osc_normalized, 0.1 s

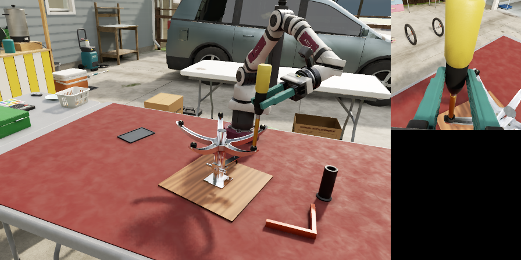R 499 130 334, 65 -68 -34, -72 -70 1, 29. Camera 1217 218 557, -86 -32 -40, -36 93 3

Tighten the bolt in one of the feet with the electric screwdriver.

[-0.001, -0.004, -0.009, 0.000, 0.000, 0.000, 1.00]
